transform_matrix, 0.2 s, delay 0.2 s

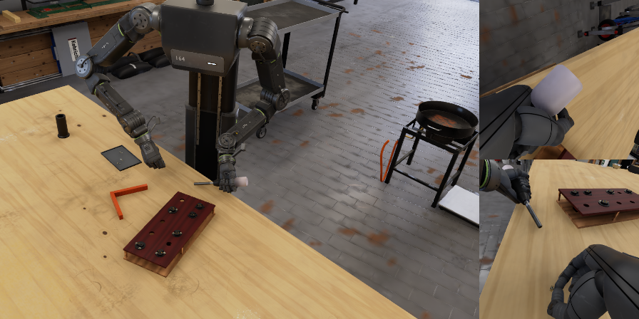R 257 -84 790, -37 30 -88, 82 56 -15, 0, tips 14 34 90, 16 44 91, 5 37 58, -8 35 52, -18 34 46. L 364 196 823, 99 4 11, -9 -42 90, 0, tips 29 -53 86, 17 -31 59, 4 -29 58, -8 -25 55, -18 -25 53. Base. Camera 1541 431 1787, -81 -14 -57, -22 97 8
right matrix: -0.442 0.815 -0.375 0.257 0.772 0.558 0.304 -0.084 0.457 -0.155 -0.876 0.790; gripper: 0.000; thumb: 0.014 0.034 0.090; index: 0.016 0.044 0.091; middle: 0.005 0.037 0.058; ring: -0.008 0.035 0.052; little: -0.018 0.034 0.046
left matrix: -0.081 -0.088 0.993 0.364 0.906 -0.421 0.037 0.196 0.414 0.903 0.114 0.823; gripper: 0.000; thumb: 0.029 -0.053 0.086; index: 0.017 -0.031 0.059; middle: 0.004 -0.029 0.058; ring: -0.008 -0.025 0.055; little: -0.018 -0.025 0.053
base: 0.000 0.000 0.000

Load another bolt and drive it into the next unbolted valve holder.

right matrix: -0.206 0.961 -0.183 0.287 0.903 0.258 0.344 -0.011 0.378 -0.094 -0.921 0.792; thumb: 0.015 0.035 0.089; index: 0.016 0.043 0.091; little: -0.018 0.034 0.047
left matrix: -0.079 -0.084 0.993 0.363 0.907 -0.420 0.036 0.191 0.414 0.904 0.109 0.818; thumb: 0.028 -0.056 0.084; index: 0.018 -0.040 0.047; middle: 0.005 -0.037 0.048; ring: -0.009 -0.035 0.043; little: -0.018 -0.033 0.038
